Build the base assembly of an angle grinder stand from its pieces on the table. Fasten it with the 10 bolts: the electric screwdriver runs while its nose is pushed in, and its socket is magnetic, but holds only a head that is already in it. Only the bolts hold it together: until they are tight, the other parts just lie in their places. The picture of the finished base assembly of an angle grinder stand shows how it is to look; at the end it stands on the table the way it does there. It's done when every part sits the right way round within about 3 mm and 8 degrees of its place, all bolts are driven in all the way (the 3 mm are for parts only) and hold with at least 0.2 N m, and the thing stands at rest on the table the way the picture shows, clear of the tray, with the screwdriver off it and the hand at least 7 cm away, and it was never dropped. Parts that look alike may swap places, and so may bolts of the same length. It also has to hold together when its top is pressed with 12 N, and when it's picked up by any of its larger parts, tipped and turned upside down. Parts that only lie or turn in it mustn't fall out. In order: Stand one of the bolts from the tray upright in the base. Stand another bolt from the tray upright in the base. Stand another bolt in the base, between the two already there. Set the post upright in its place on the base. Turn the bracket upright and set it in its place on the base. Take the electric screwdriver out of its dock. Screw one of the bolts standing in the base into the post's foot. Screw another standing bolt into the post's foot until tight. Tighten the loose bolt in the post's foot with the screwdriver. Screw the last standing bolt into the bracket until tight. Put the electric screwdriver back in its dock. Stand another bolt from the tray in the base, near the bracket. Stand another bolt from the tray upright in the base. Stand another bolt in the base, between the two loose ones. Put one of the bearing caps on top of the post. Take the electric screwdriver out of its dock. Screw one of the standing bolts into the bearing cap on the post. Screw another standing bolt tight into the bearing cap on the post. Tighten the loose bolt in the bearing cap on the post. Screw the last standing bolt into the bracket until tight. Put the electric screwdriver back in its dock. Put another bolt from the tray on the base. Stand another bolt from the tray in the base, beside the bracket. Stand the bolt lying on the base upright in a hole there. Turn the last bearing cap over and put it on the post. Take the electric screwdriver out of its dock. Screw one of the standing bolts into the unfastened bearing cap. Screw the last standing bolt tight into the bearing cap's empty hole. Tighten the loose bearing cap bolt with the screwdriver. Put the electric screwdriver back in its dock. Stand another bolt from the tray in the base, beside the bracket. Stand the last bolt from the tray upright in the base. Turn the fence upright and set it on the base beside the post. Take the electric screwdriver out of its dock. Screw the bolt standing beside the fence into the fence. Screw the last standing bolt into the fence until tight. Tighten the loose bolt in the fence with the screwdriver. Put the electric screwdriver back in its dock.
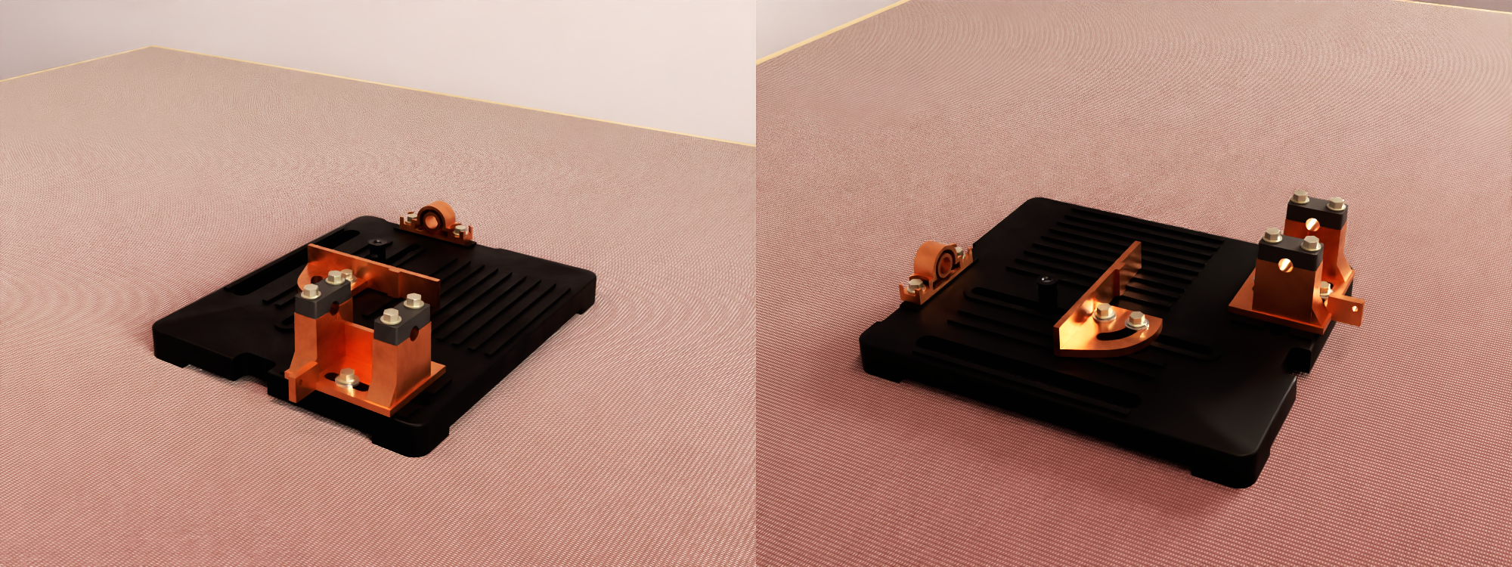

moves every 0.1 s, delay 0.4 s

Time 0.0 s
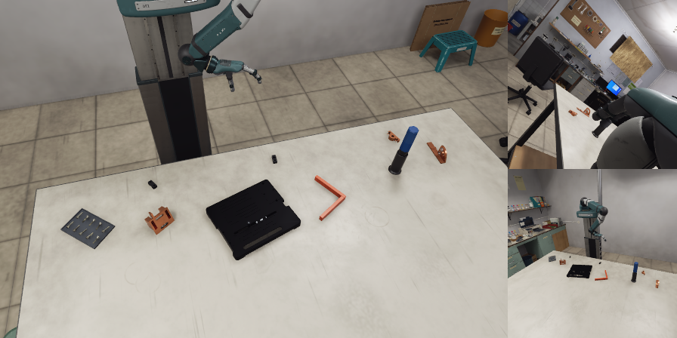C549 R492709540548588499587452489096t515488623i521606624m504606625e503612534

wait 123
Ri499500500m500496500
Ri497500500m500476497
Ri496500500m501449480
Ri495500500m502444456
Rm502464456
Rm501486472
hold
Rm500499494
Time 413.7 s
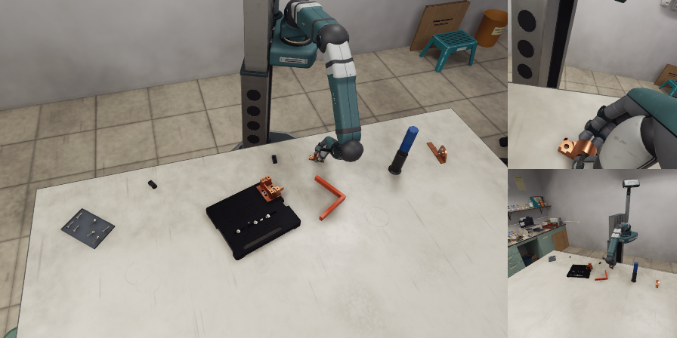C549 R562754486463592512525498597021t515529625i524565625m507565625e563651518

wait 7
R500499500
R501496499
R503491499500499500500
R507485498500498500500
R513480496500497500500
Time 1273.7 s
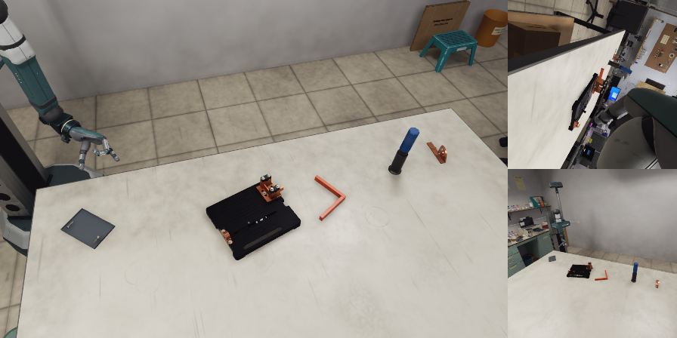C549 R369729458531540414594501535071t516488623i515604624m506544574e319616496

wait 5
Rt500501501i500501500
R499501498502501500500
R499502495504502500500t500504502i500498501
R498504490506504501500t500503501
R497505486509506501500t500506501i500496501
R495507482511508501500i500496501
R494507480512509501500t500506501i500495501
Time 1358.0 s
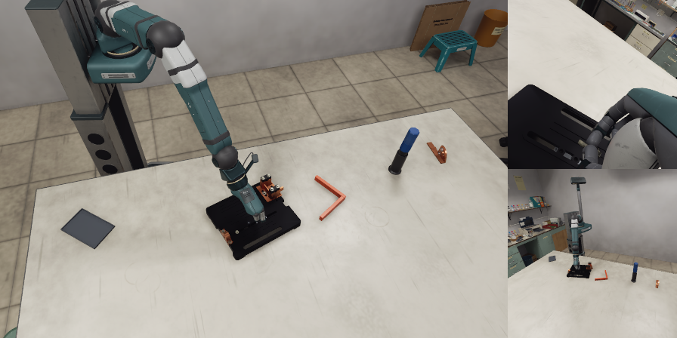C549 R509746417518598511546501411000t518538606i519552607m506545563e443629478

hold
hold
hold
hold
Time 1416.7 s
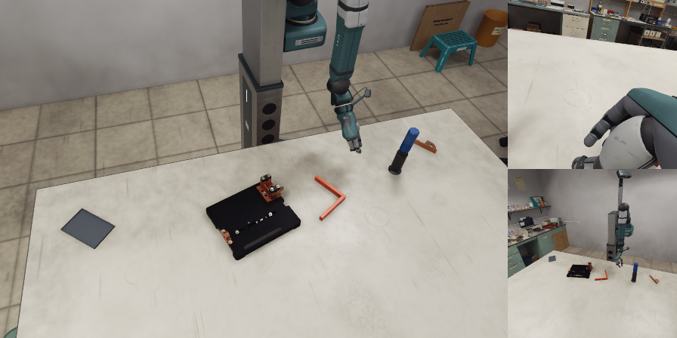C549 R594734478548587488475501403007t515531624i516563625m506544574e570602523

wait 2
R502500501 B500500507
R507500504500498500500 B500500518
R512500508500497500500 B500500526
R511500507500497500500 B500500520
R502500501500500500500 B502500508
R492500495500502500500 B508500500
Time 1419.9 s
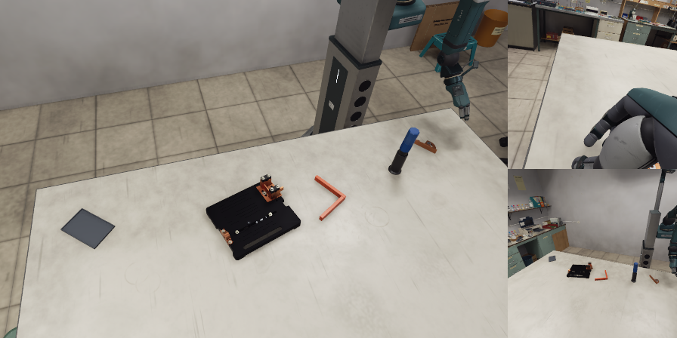C549 R713734524549587491481500402007t515531624i516563625m506544574e687602568

B513500500
B505500498
R497500498500501500500 B501500491
R491500495500502500500 B499500477
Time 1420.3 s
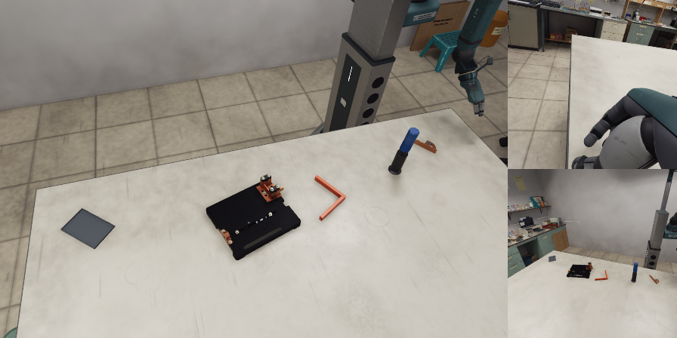C549 R726734529549587491481500402007t515531624i516563625m506544574e699602573

R483500490500504500500 B499500462
R478500488500506500500 B500500448
R475500488500506500500 B500500438
R476500490500506500500 B500500429
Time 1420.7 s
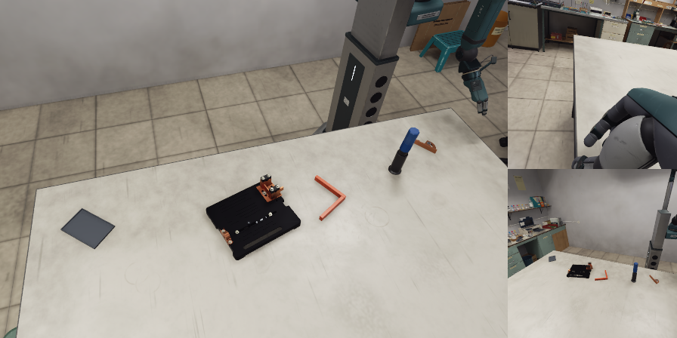C549 R726734528549587490478500402007t515531624i516563625m506544574e698602572

R479500493500505500500 B500500424
R482500496500504500500 B500500421
R489500498 B500500422
B500500426
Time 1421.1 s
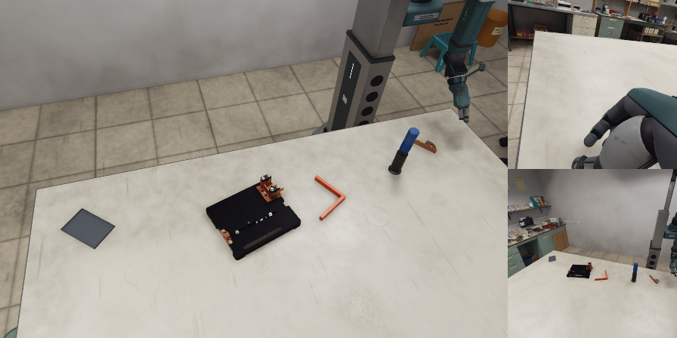C549 R699734515545587479457500410007t515531624i516563625m506544574e681602565

R502500500 B500500433
R509500501500498500500 B500500443
R515500500500497500500 B500500454
R521499499500495500500 B500500468
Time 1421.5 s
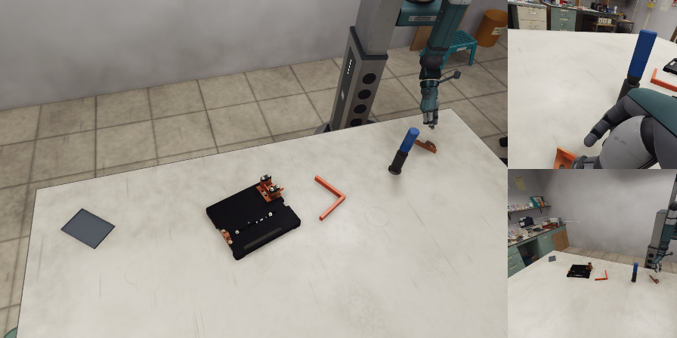C549 R662734509537587467432500426007t515531624i516563625m506544574e662603562

R525499499500494500500 B500500483
R528500499500494500500
R527500499500494500500
R520500500500495500500
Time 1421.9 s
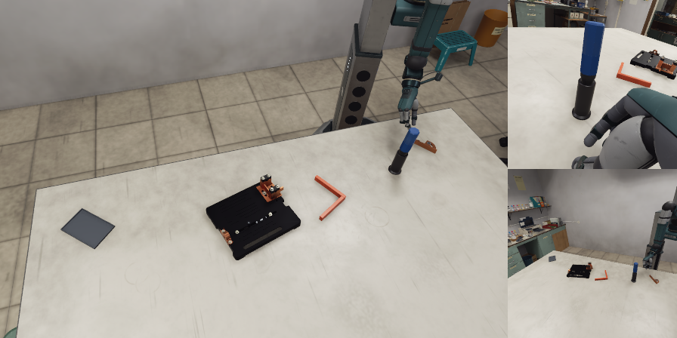C549 R649734509534587463425501433007t515531624i516563625m506544574e654602562

R513500500
hold
hold
hold
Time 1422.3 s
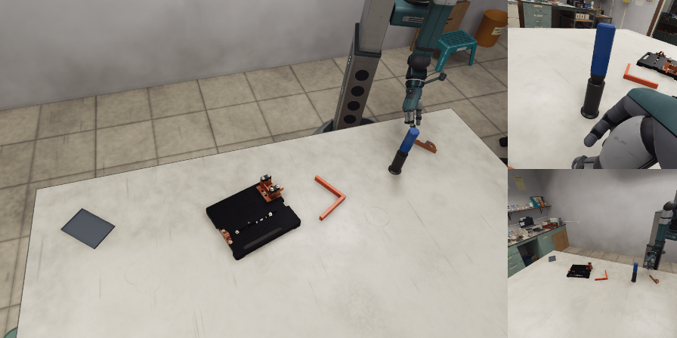C549 R658734509536587466430500428007t515531624i516563625m506544574e659602561

hold
hold
hold
hold
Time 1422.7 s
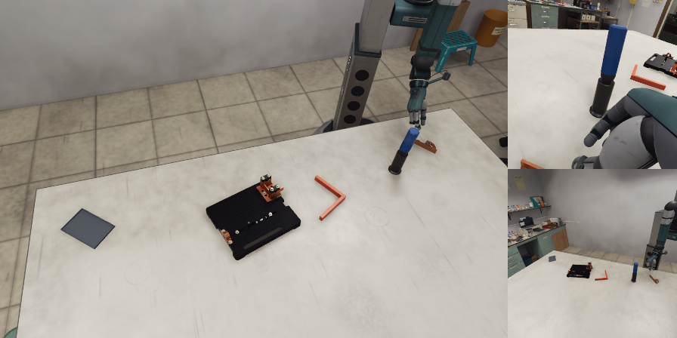C549 R660734509536587466431501427007t515531624i516563625m506544574e660602561

hold
hold
hold
R501500501
hold
R501500501
R501500501500500500500
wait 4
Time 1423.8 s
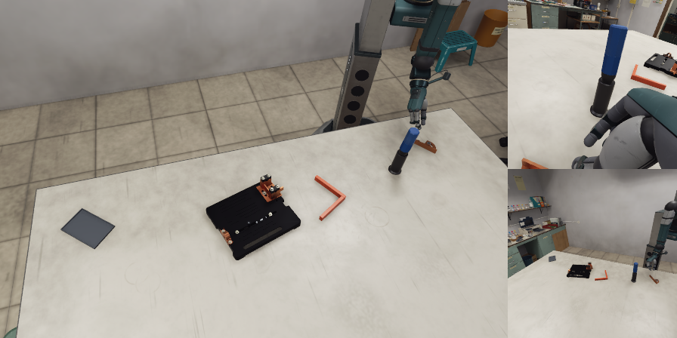C549 R660734509537587466431501427007t515531624i516563625m506544574e660602560

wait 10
R501503499
R503507498500499500500
R506513496
R508519495499499499500
R508521493499499499500
R509522493
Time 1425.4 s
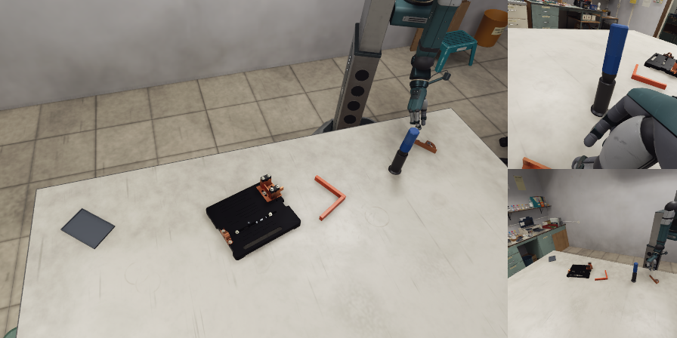C549 R661735509537587466432501427007t515531624i516563625m506544574e661603560

R508522494500498500500
R507522495
R505520496499499500500
R504517497
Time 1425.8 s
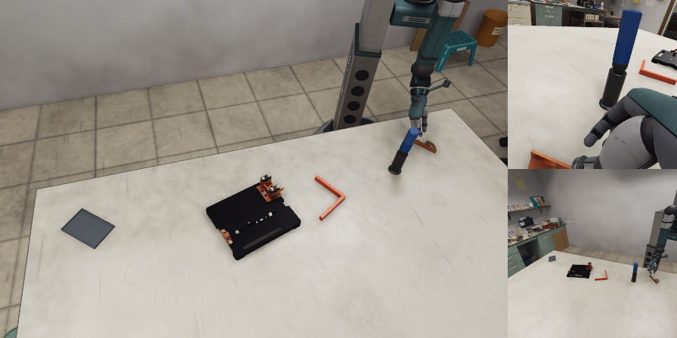C549 R665745506539586467433501426007t515531624i516563625m506544574e662612555

R503513498
R502508498500500500500
hold
R500501500
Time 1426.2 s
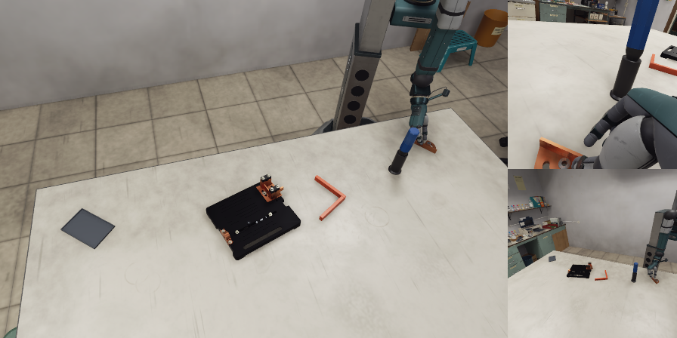C549 R667752504539586467434501425007t515531624i516563625m506544574e664620552

hold
hold
hold
hold
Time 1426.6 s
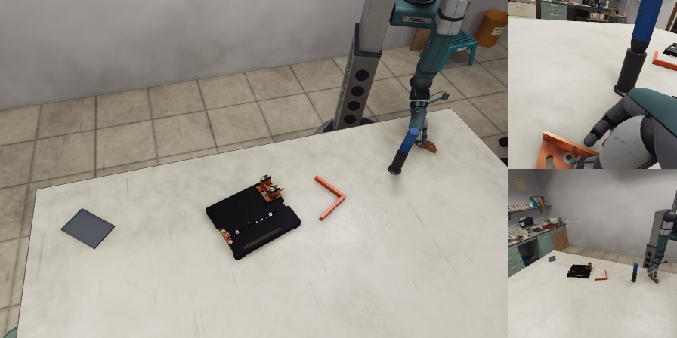C549 R667754504539586467434501425007t515531624i516563625m506544574e664622552

hold
Rt500505500i500497501
hold
Rt500505500i500496500
Rt500505500i501493500
Rt500505500
Rt500505500i501494500
Ri501495499
Rt500504498i501494498m500500499
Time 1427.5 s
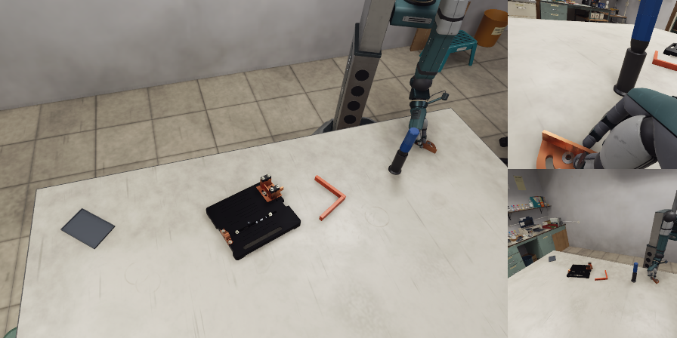C549 R667754504539586467434501425000t515536625i516560626m506544574e664623552

Rt501509496i502490496m500500497
Rt501512495i502487495
Rm500500497
Rm500500497
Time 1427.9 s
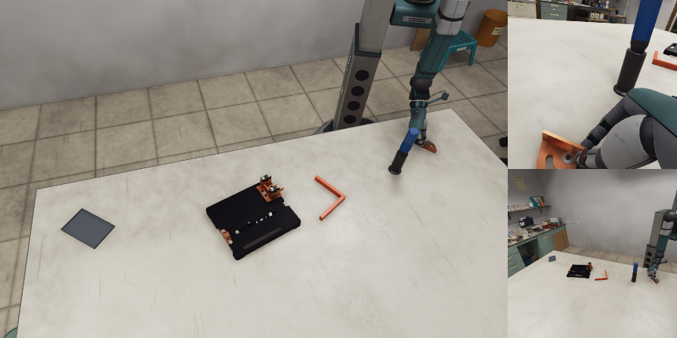C549 R667754504539586467434501425000t515539625i517555626m506544574e664622552

Rm500500497
Rm500500497
R500496500m500500497
R500491500m500500497
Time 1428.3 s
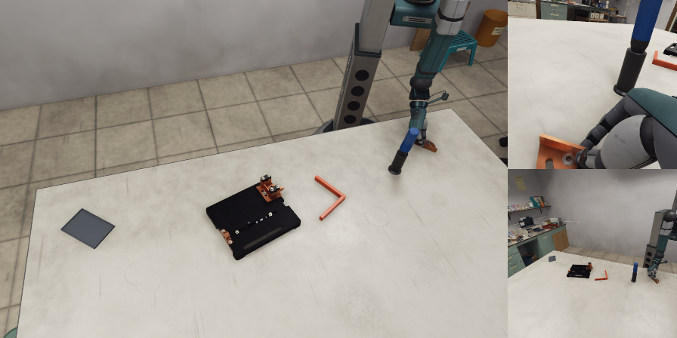C549 R667754504539586467434501425000t515540624i517554626m506544570e664623552

R500482499m500500497
R500475499t502511496m500500497
R500476499
R500483501t503511496m500501498
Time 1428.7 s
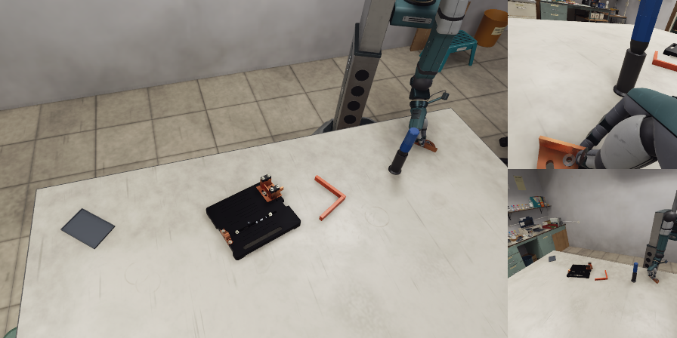C549 R667752504539586467434501425000t515540624i517554626m506544566e664621552

R501491500
hold
hold
hold
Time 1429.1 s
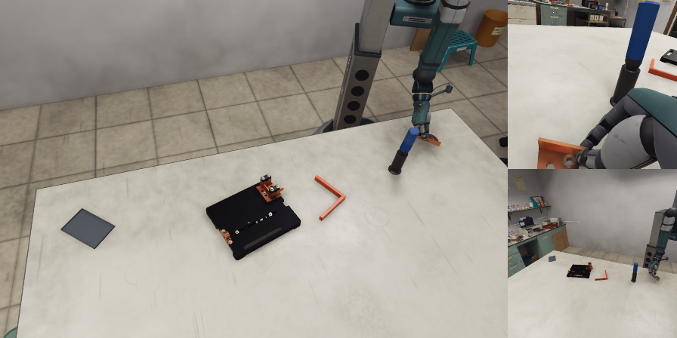C549 R667744504539586467434501425000t515540624i517554626m506544564e664613555

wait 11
Rt503512496
hold
hold
hold
R499499502501500500500
R497498505502501499500
R493497510504503498500
R488497516507505497500
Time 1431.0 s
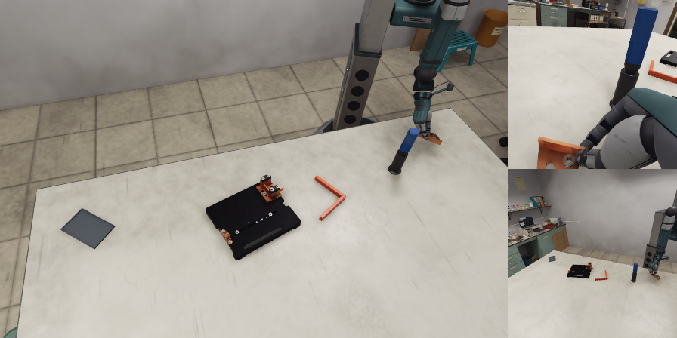C549 R667743504539586467434501425000t515540624i517554626m506545563e664612555

R483495522510507496500
R480493526511508496500
R480493528512509496500
R482495525511509496500
